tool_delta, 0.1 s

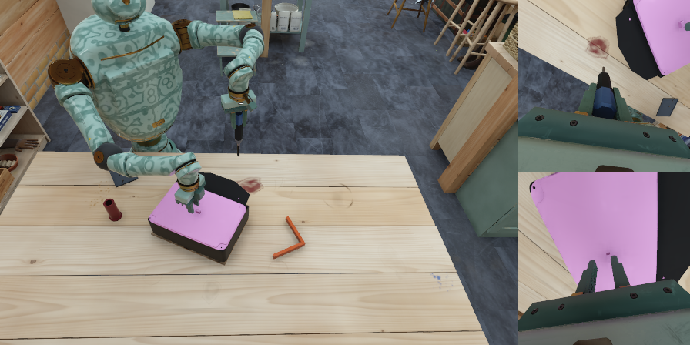R -187 931 637, 0 100 -1, 41 1 91, 26. L -40 762 886, 0 100 0, -94 0 -35, 27. Base. Camera 1083, 3 76 65, 100 -4 0

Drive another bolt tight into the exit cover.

R499500500 L500500500500500500473 B505515458
